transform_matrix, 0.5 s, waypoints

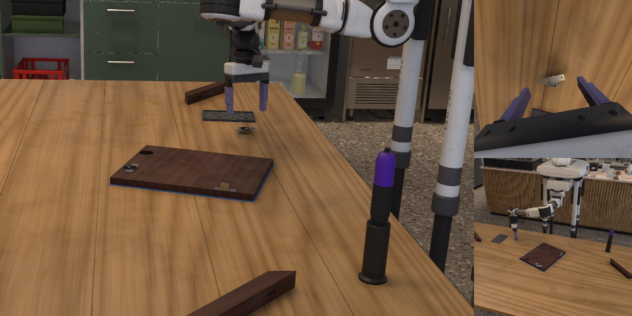R 485 -316 69, -4 8 -100, 91 40 0, 92. Base. Camera 808 1668 591, -14 -94 -31, -99 14 5
matrix: -0.403 0.915 -0.038 0.485 0.911 0.404 0.079 -0.316 0.087 -0.003 -0.996 0.069; gripper: 0.092
base: 0.000 0.000 0.000

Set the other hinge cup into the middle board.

matrix: -0.404 0.914 -0.040 0.485 0.910 0.406 0.078 -0.315 0.088 -0.005 -0.996 0.020; gripper: 0.070
